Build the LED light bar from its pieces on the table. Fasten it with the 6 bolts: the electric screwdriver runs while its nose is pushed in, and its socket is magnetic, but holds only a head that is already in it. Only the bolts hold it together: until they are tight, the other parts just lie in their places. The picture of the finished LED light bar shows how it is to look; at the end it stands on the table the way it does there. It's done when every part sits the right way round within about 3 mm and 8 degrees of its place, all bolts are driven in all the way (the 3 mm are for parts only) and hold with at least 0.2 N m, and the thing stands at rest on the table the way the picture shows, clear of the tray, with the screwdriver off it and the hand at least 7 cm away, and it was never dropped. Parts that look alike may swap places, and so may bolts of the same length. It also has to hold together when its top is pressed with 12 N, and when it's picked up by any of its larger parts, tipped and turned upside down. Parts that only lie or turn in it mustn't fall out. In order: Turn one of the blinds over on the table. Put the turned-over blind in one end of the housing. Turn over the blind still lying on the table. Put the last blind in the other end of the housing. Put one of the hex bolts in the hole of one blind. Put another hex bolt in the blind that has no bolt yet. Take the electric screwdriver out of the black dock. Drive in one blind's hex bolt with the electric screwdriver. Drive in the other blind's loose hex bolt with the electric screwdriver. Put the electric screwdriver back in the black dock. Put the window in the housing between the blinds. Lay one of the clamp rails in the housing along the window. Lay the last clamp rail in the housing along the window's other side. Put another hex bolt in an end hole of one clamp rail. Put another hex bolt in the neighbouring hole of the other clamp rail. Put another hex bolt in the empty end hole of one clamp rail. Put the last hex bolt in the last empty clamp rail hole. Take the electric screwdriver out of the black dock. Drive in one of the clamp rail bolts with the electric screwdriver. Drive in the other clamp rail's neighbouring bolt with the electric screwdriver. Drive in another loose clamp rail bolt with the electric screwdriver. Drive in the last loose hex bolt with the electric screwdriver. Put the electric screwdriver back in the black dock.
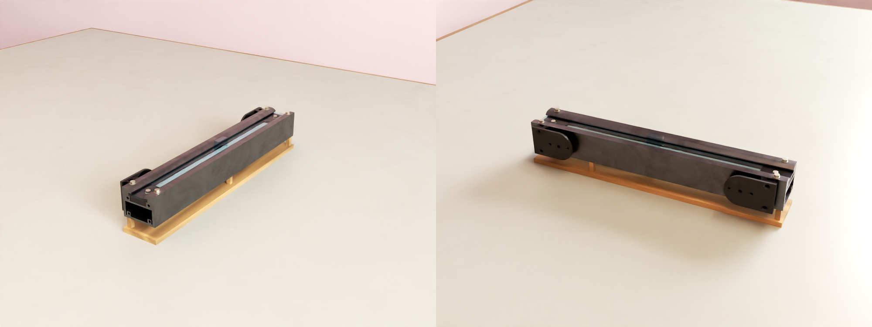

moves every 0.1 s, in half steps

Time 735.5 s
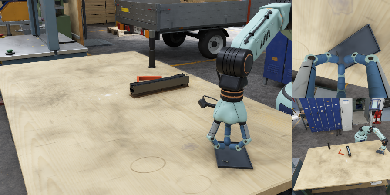C520 R558611445500600500595500532014t500485633i513508633m487507632e613524508

R516514462498488501500
R512512473500492500500
R506508484500496500500
hold
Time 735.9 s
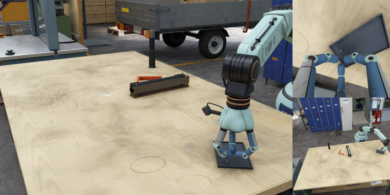C520 R560614439500600500593500537014t500485633i513508633m487507632e614530504

hold
hold
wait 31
R498502501
R495506504
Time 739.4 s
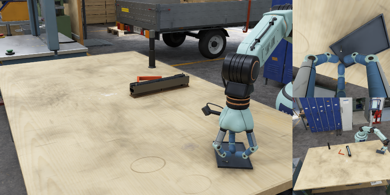C520 R560614440500600499593500537014t500485633i513508633m487507632e614530504

R491510508
R487514510
R488518507
R493522505
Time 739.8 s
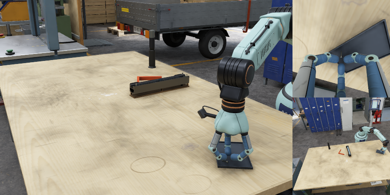C520 R557617441500600499593500537014t500485633i513508633m487507632e612531505

R497516503
hold
R500502500
hold
